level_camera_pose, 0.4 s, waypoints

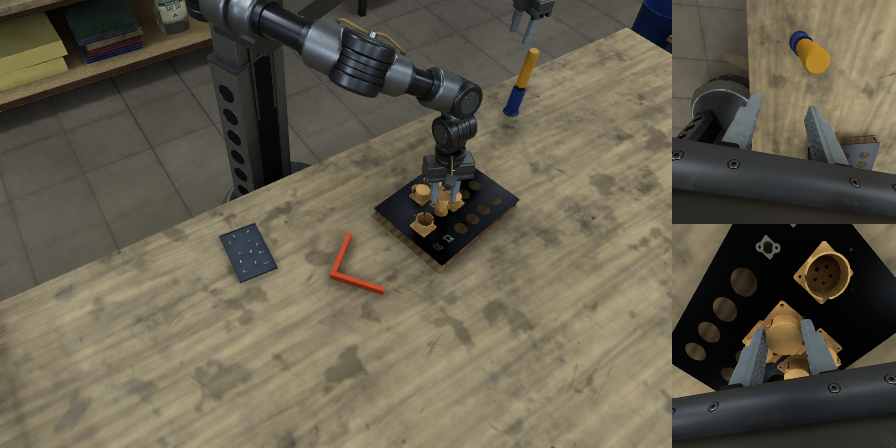R 289 951 802, 7 99 -9, -99 6 -11, 36. L 521 779 1241, 0 100 0, 40 0 -92, 47. Base. Camera 1047, 2 80 60, 100 -3 0
R572738450507599491401506489036 L630695560500600500540500408047 B500500500

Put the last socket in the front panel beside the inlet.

R572739451508599490401506489026 L630695560499600499540500409047
